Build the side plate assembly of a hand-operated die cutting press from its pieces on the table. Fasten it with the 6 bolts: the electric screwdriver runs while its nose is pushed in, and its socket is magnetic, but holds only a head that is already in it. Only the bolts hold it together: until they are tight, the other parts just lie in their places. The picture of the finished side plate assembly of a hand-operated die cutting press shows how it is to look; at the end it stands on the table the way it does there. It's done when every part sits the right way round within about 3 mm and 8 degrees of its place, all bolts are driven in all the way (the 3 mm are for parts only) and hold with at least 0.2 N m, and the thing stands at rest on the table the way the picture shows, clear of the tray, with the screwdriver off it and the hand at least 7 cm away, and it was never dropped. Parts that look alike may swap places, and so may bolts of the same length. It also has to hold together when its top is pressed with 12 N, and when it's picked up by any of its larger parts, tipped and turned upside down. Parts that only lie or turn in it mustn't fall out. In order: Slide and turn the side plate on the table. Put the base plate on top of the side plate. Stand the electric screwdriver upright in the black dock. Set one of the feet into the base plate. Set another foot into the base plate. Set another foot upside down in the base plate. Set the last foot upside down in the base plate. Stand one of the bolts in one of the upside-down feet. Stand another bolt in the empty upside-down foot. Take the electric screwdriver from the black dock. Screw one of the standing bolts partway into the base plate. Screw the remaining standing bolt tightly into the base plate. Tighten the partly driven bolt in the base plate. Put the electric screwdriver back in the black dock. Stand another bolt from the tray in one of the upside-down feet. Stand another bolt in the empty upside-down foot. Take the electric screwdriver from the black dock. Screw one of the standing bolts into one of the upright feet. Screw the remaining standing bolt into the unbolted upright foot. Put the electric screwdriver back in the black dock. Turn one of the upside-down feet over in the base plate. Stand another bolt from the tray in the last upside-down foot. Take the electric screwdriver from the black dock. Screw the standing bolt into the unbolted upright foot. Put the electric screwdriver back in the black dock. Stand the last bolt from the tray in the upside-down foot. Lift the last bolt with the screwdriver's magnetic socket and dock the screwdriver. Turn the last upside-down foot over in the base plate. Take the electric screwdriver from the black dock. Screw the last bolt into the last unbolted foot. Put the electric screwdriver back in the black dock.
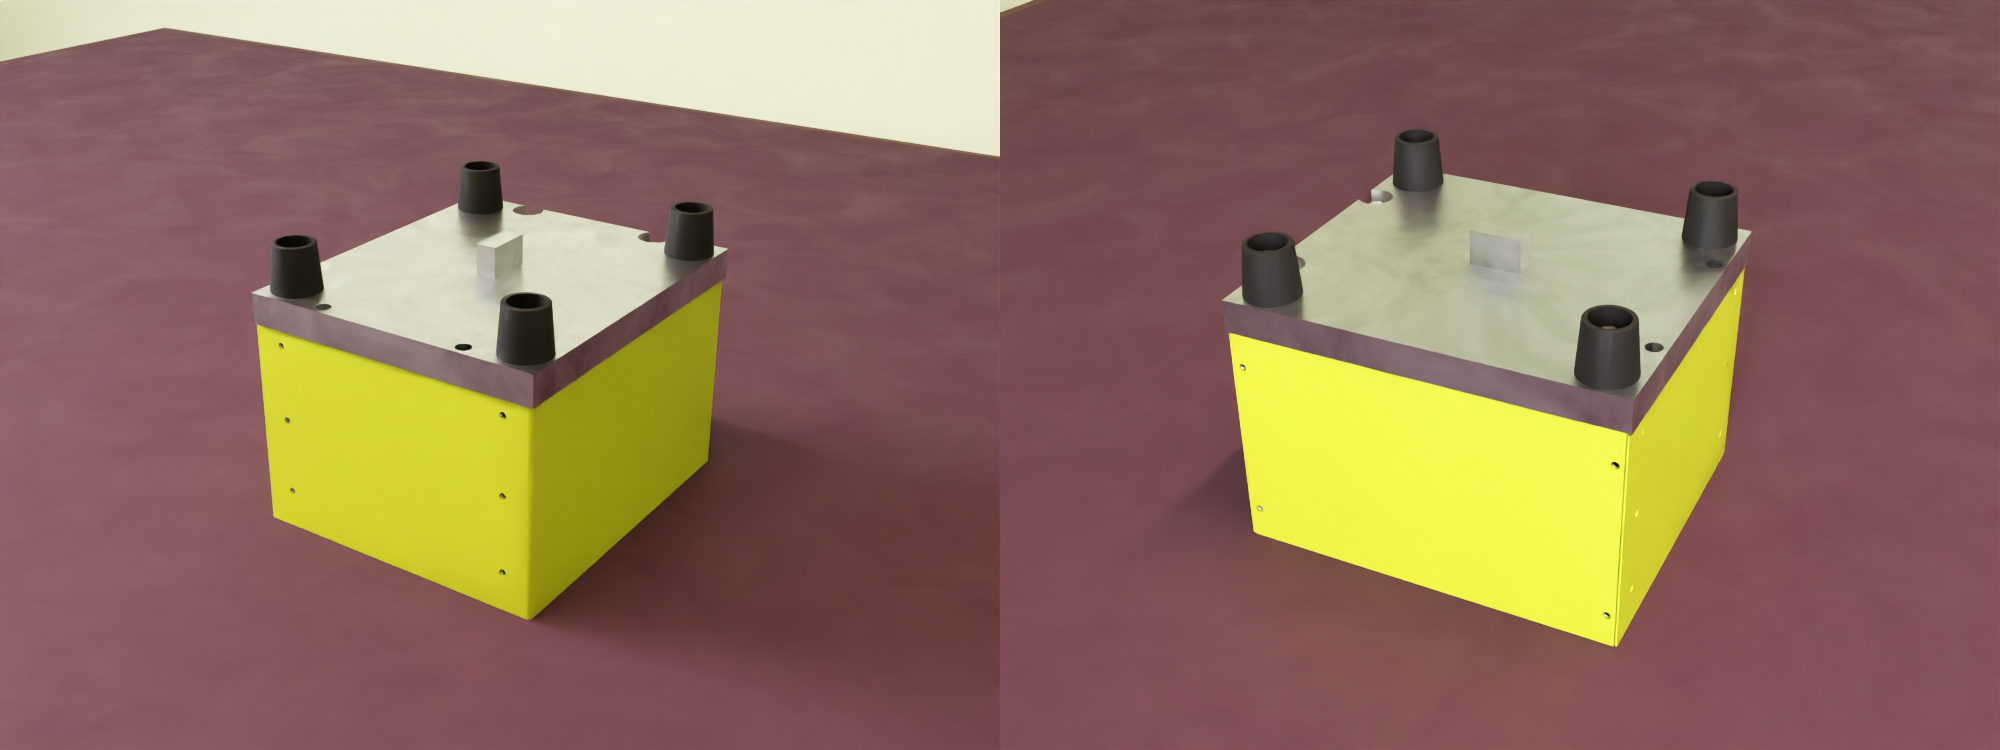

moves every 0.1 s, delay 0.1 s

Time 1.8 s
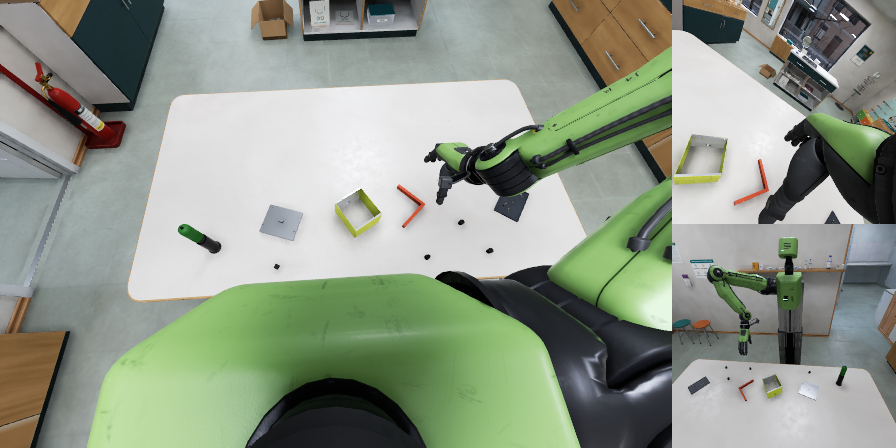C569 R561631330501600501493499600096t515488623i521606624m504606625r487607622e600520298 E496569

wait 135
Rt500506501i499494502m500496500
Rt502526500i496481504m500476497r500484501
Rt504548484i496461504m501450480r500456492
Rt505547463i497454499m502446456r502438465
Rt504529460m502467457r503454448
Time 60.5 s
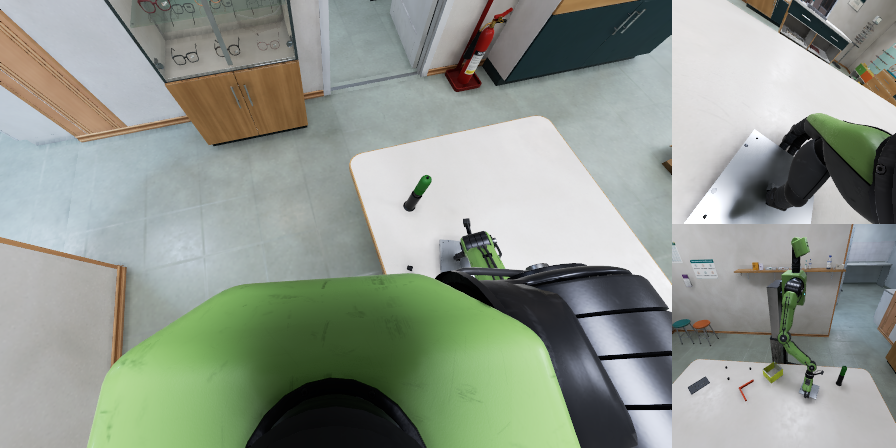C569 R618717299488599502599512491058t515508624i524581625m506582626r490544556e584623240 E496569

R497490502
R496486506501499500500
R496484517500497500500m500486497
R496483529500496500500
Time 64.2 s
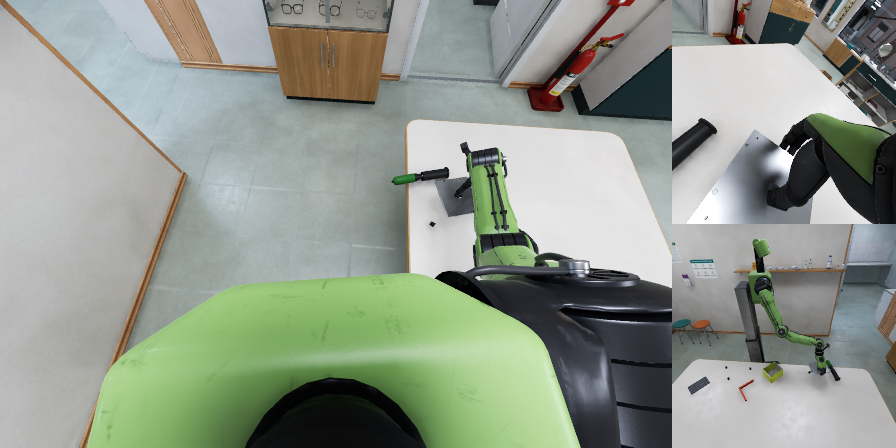C569 R615688350485599496598515516058t513509624i524582626m506582626r490544556e581618277 E496569

R509499489500503499500 B482500493
hold
R497498501500500501500 B497500499
R494501509499499501500 B499500500
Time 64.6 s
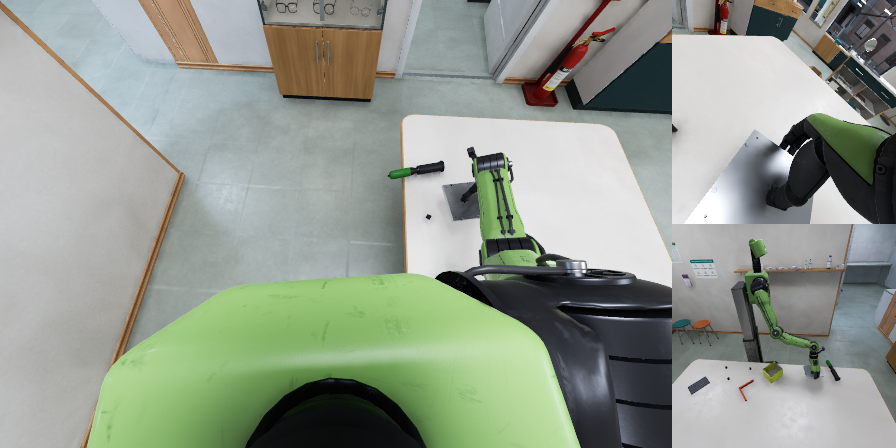C569 R619689347487599496598513512058t514509624i524582626m506582626r490544556e582618277 E496569

R495501509 B498500500
B496500499
B494500498
R499498497 B493500497
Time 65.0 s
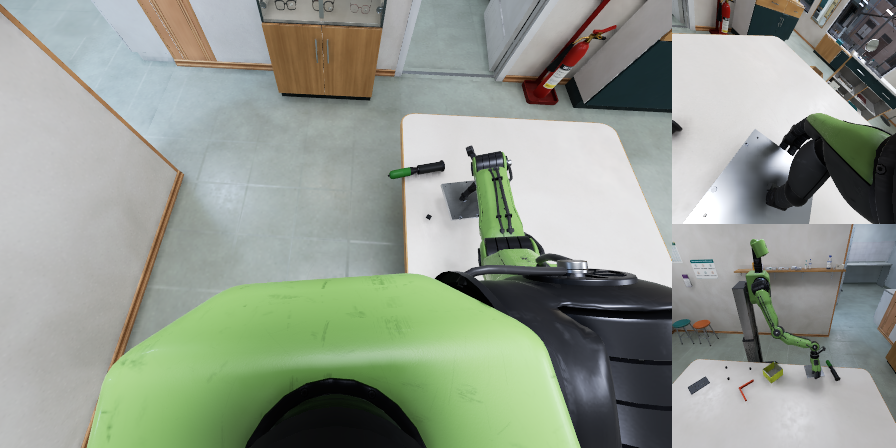C569 R618689346487599495598514512058t514509624i524582626m506582626r490544556e582617273 E496569

R499499500 B493500497
B492500497
B492500497
R499499500 B491500496
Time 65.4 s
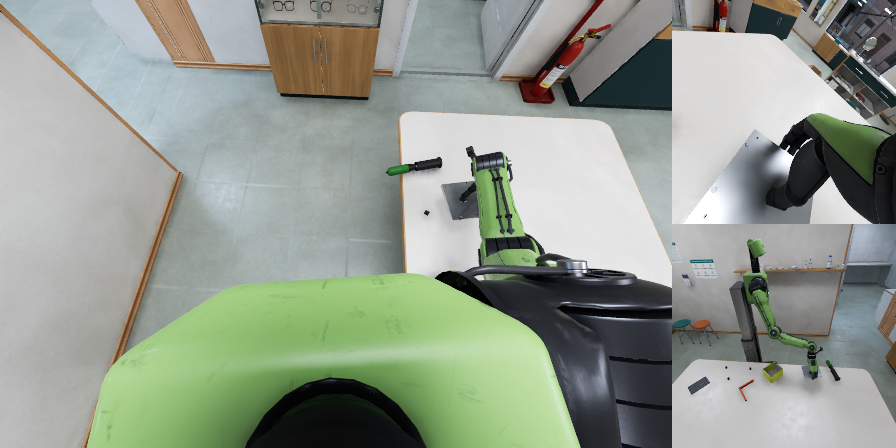C569 R619689346487599495598514512058t514509624i524582626m506582626r490544556e582617274 E496569

R500498499 B490500496
B489500496
R499499501 B489500496
B489500495
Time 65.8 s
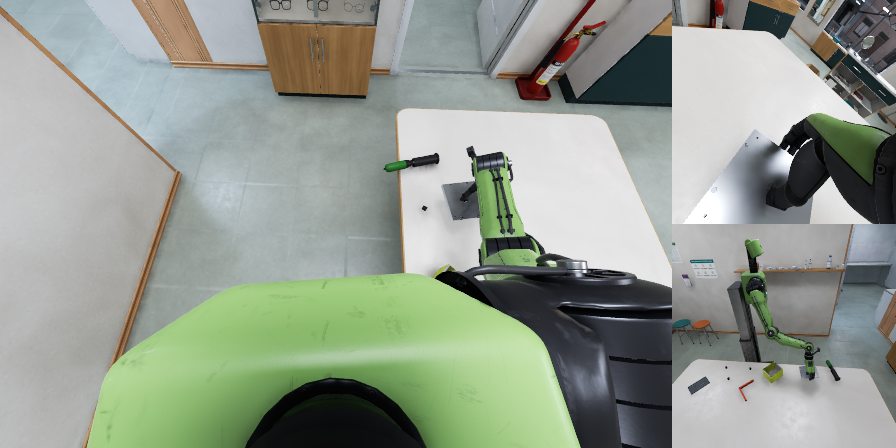C569 R619689346487599495598513512058t514509624i524582626m506582626r490544556e582617275 E496569

R499499501500501501500 B490500495
Ri499486498 B490500496
R498499501 B489500496
B490500496
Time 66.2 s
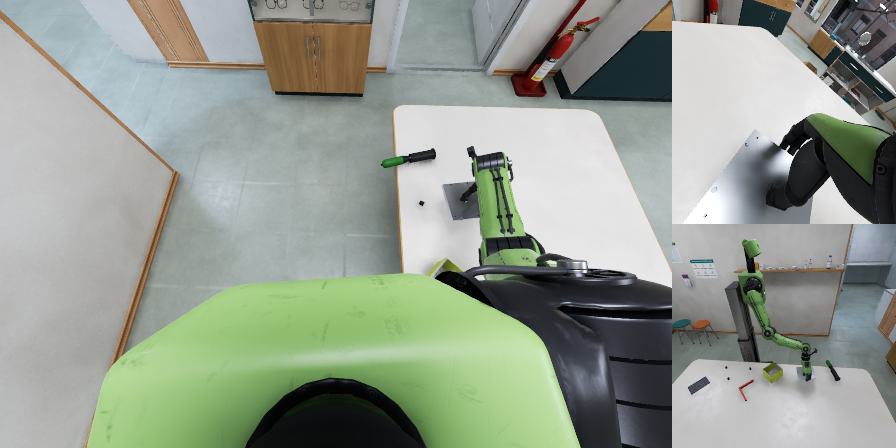C569 R619689346487599495598513511058t514509624i524582626m506582626r490544556e582617275 E496569

B491500496
B491500497
R497499502500499501500 B491500497
Rt502528496 B492500497
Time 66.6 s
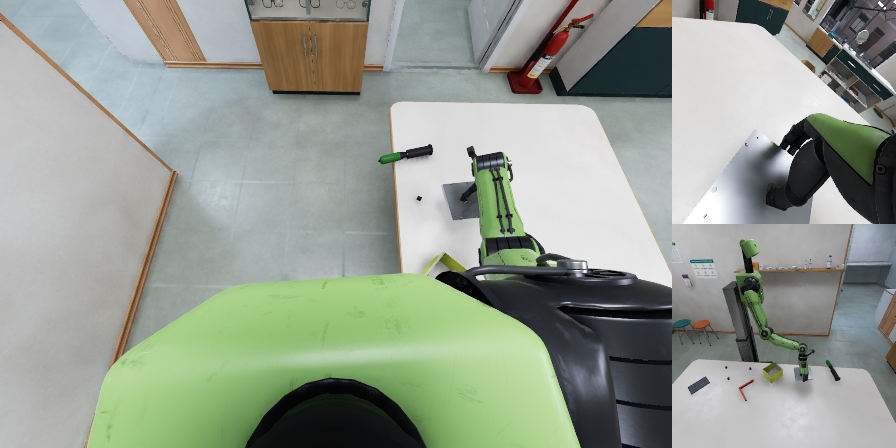C569 R619689346487599495598514511058t514509624i524582625m506582626r490544556e582617275 E496569

B494500498
R498499502 B495500498
B496500498
B496500499
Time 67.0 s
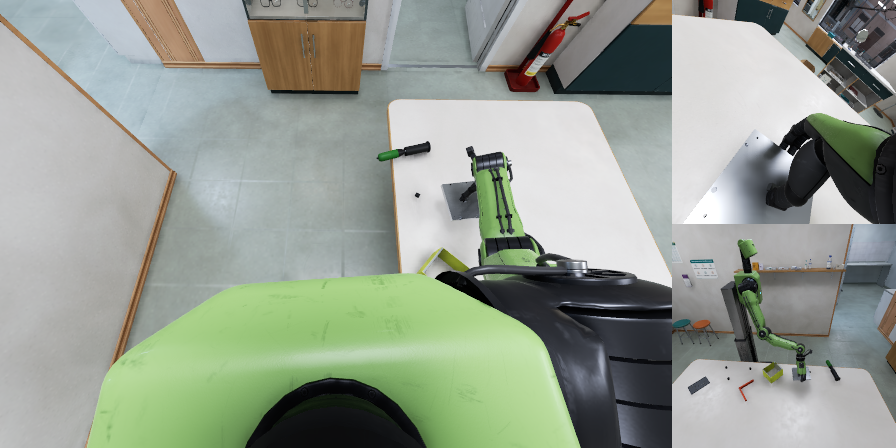C569 R619689346487599495598514512058t514508624i524582625m506582626r490544556e582617275 E496569

R498498502
R497498502
hold
hold
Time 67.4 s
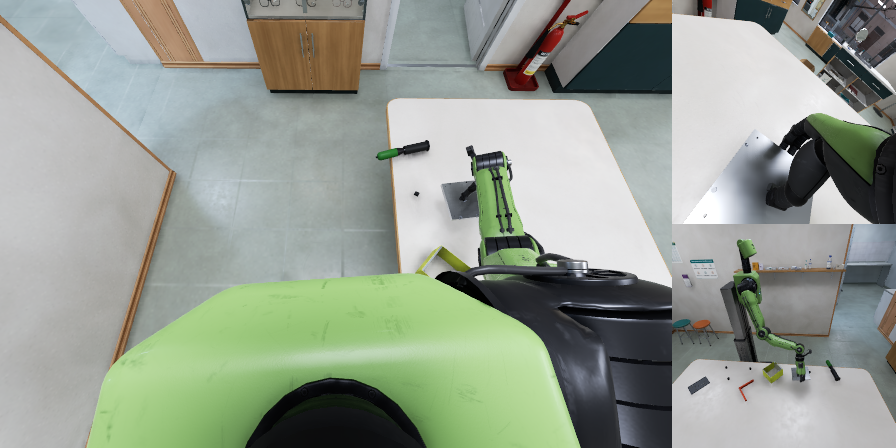C569 R618689347487599495598514512058t514508624i524582625m506582626r490544556e582617275 E496569

hold
hold
hold
R498499501
